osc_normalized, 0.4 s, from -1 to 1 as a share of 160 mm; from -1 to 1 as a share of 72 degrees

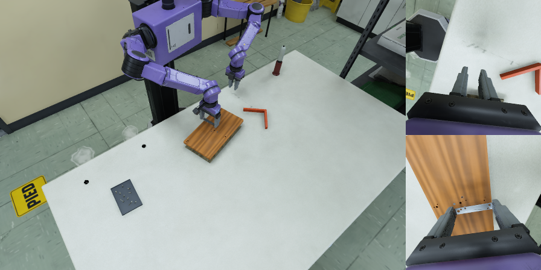R 502 -188 105, 0 0 -100, -100 -9 0, 81. L 430 103 102, 0 0 -100, 100 9 0, 26. Base. Camera 1044 -839 1088, -41 45 -79, 74 67 0

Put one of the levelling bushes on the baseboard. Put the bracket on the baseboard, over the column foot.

[-0.002, 0.002, -0.015, 0.000, 0.000, 0.000, -0.63, 0.000, 0.000, 0.000, 0.000, 0.000, 0.000, 0.45, 0.000, 0.000, 0.000]
